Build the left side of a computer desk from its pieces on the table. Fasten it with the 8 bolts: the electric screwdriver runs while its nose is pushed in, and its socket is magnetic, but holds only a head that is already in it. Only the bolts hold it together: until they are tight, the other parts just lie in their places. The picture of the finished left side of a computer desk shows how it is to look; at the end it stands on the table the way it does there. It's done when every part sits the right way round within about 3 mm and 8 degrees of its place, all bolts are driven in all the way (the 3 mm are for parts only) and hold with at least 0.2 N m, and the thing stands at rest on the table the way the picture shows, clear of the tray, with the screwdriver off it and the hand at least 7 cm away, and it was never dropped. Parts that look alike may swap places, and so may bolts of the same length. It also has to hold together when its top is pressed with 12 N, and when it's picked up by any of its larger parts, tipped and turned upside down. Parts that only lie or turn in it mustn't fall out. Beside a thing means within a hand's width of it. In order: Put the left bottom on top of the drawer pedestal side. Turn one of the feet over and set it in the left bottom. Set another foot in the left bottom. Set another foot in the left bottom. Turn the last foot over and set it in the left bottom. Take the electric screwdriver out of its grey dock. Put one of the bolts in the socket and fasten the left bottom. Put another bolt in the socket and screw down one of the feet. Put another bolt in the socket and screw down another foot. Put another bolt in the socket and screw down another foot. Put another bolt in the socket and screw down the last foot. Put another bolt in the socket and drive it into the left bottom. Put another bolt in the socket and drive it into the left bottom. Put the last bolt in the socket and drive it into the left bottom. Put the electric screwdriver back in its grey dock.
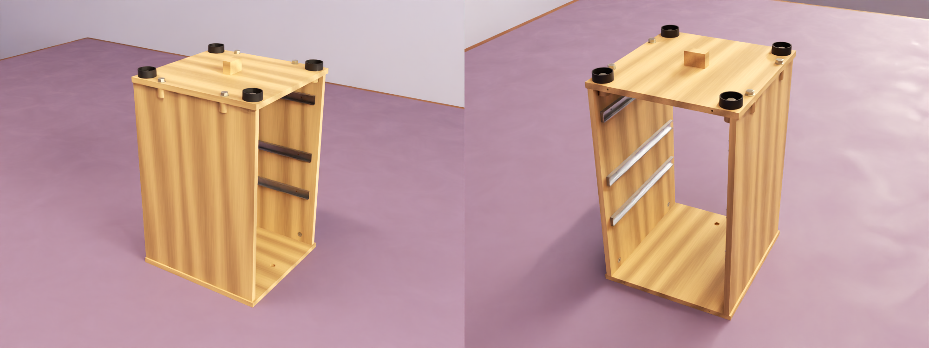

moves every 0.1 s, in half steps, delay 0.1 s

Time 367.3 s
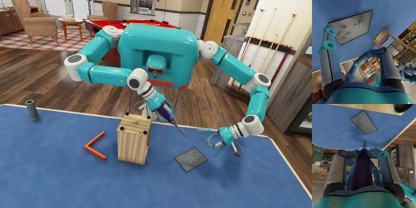C533 R527615400568573490556458571025t500481623i519500623m500519622r481500623e424582432 L578647395427567507479487403000t500505611i579500620m500494611r421500620e646591455

Ri471496481m501475485r530496480
Ri470496481m501475485r530496480
Ri471496481m501475485r530496480
Ri471496482m501475485r530496481
Ri471496482m501475485r530496481 Lm500506496
Ri471496481m501475485r530496480
Ri470496481m501475485r530496480
Ri471496481m501475485r530496480
Ri471496482m501475485r530496481
Ri471496482m501475485r530496481
Ri470496481m501475485r530496480
Ri470496481m501475485r530496480
Ri471496482m501475485r530496481
Ri471496482m501475485r530496481
Ri471496481m501475485r530496480
Ri470496481m501475485r530496480
Ri470496481m501475485r530496480 L495498503i499500500m500506495r501500500
Ri471496482m501475485r530496481 L482500503i498500501r502500501
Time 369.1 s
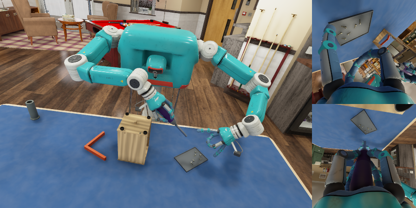C533 R528615400568573490556458571025t500481623i519500623m500519622r481500623e424582432 L578647395427567507479487403000t500505611i579500620m500494611r421500620e646591455

Ri471496482m501475485r530496481 L463502504i498500501r502500501
Ri471496481m501475485r530496480 L441502507499500498500i498500501r502500501
Ri470496481m501475485r530496480 L428502509i498500501
Ri470496481m501475485r530496480 L430496508
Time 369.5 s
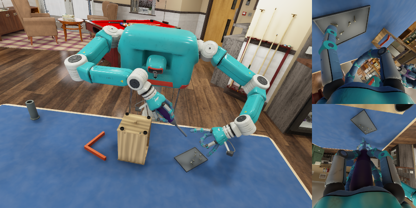C533 R528615400568573490556458571025t500481623i519500623m500519622r481500623e424582432 L566648396427568507479487403000t500505611i577500621m500494611r423500621e643593452

Ri471496482m501475485r530496481 L444492508r501500501
Ri471496482r530496481 L465490505
Ri471496481r530496480 L481490504
Ri470496481r530496480
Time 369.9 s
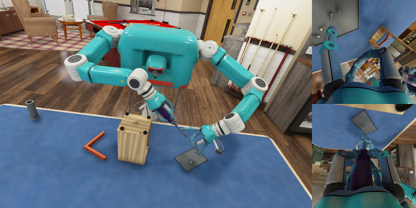C533 R528615400568573490556458571025t500481623i519500623m500519622r481500623e424582432 L558647397427568507479487403000t500505611i576500622m500494611r424500622e640594449

Ri470496481r530496480
Ri471496482r530496481
Ri471496482r530496481
Ri471496481r530496480
Ri470496481r530496480
Ri470496481r530496480
Ri471496482r530496481
Ri471496482r530496481
Ri471496481r530496480
Ri470496481r530496480
Ri470496481r530496480
Ri471496482r530496481
Ri471496482r530496481
Ri471496481r530496480
Ri470496481r530496480
Ri470496481r530496481
Ri471496482r530496481
Ri471496482r530496481
Ri471496481r530496480
Ri470496481r530496481
